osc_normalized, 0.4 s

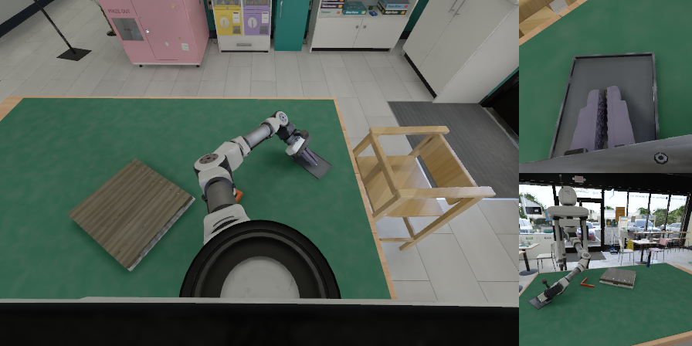R 732 -221 19, -43 -70 -57, -85 52 0, 6. Base. Camera 239 0 702, 53 0 -85, 1 -100 0

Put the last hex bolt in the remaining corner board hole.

[-0.016, 0.056, 0.306, 0.029, -0.013, 0.042, 1.00, 0.000, 0.000, 0.000]
